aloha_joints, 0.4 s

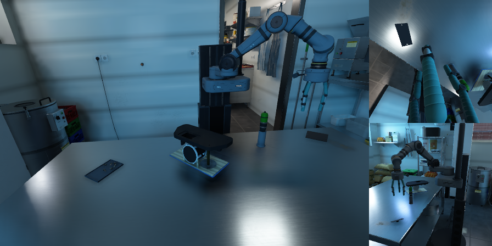R joints -8 -52 44 84 -17 62 -43, 426 393 210, -1 -1 -100, 100 -7 -1, 83. Torso joints 820. Base. Camera 1290 -282 512, -93 2 -37, 4 100 -5
[-0.145, -0.905, 0.765, 1.460, -0.289, 1.088, -0.751, 0.64, 0.820, 0.000, 0.000, 0.000]

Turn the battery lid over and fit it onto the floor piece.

[-0.355, -0.757, 0.986, 1.126, -0.334, 1.215, -0.672, 0.64, 0.821, 0.000, 0.000, 0.000]
